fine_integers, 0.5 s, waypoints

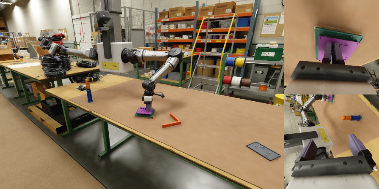R 365 -280 420, -20 84 -50, 44 -38 -81, 92. L 286 507 45, 1 0 -100, 95 32 1, 7. Base. Camera 1212 987 537, -81 -47 -35, -49 87 -2
36453,-28005,41978,-20052,-5999,-711,9220,28553,50692,4543,18309,25422,80,716,0,0,0

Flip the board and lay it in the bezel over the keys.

36453,-27997,41971,-19973,-5962,-699,9220,28476,50691,4240,18309,25409,93,24,14,-3,3
